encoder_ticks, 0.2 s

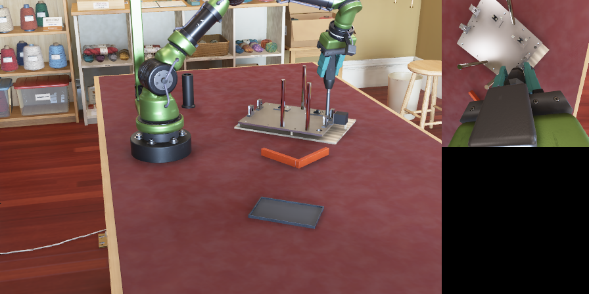R joints -14 42 -34 66 -103 -107 95, 506 44 188, -6 38 -92, 99 17 0, 37. Camera -162 -1522 617, 20 91 -37, 98 -22 -1
1887,2526,1666,2803,876,831,3124,37

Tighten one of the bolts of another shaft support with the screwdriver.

1888,2525,1666,2804,877,829,3124,20
